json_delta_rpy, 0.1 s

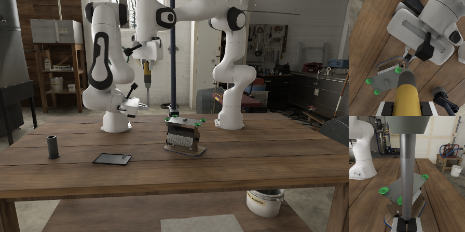R 396 -165 214, 0 99 -15, 100 0 0, 2. L 397 -156 400, 0 0 -100, -83 -56 0, 32. Camera 1491 -138 473, -96 9 -27, 9 100 1

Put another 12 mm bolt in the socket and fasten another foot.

{"right": {"grip": 0.04}, "left": {"position": {"x": 0.1, "y": -0.3, "z": 0.4}, "rotation": {"roll": -0.1, "pitch": 0.1, "yaw": -3.8}, "grip": 0.01}}
